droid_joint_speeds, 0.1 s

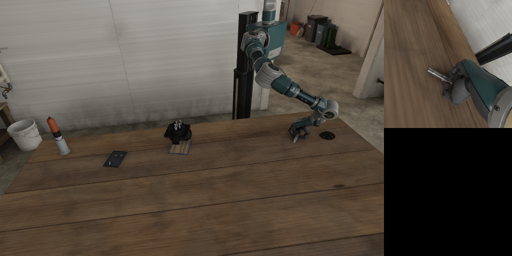R joints 77 41 -106 70 101 -99 -161, 483 -277 -6, 0 0 -100, -99 -16 0, 0, tips 18 37 105, 19 57 106, 6 43 70, -10 41 62, -21 39 56. Torso joints 656. Base. Camera 904 -1312 761, -65 52 -56, 65 75 -6

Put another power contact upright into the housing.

[0.00, 0.00, 0.00, 0.00, 0.00, 0.00, 0.00, 1.00, 0.000, 0.000, 0.000, 0.000, 0.000, 0.000, 0.000, 0.001, -0.019, 0.000, 0.000, 0.000, 0.000, 0.000, 0.000, 0.000, 0.000, 0.000, 0.00]
